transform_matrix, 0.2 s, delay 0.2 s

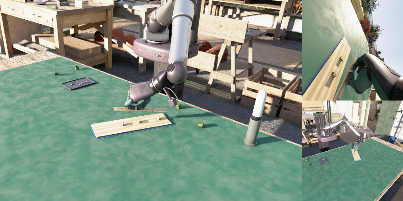R 524 261 67, -25 -47 -85, 84 -55 6, 0, tips 18 35 107, 19 54 108, 6 44 69, -10 41 61, -22 41 55. Base. Camera 1290 919 604, -71 -54 -44, -62 78 5
matrix: 0.489 0.836 -0.248 0.524 0.694 -0.546 -0.470 0.261 -0.529 0.058 -0.847 0.067; gripper: 0.000; thumb: 0.018 0.035 0.107; index: 0.019 0.054 0.108; middle: 0.006 0.044 0.069; ring: -0.010 0.041 0.061; little: -0.022 0.041 0.055
base: 0.000 0.000 0.000

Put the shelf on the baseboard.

matrix: 0.398 0.898 -0.190 0.527 0.748 -0.437 -0.499 0.273 -0.531 0.057 -0.846 0.044; gripper: 0.001; thumb: 0.018 0.037 0.105; index: 0.020 0.051 0.106; ring: -0.010 0.041 0.060
